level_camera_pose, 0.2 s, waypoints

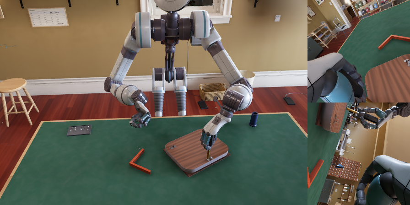R -130 864 1128, -53 18 -83, 79 -26 -56, 0, tips 24 52 132, 28 64 135, 9 55 81. L 261 884 998, -2 100 1, 74 1 67, 23, tips 21 -36 153, 33 -79 154, 9 -79 154. Base. Camera 1795, -1 53 85, 100 3 0
R467716532447518417579474444000t500500500i500500500m500500500 L565721500498600501574501567023t500500500i500500500m500500500 B500500500

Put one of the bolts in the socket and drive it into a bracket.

Rt500503498i500497498 L565722500498600501574501567008t502473491i499512495m500514494
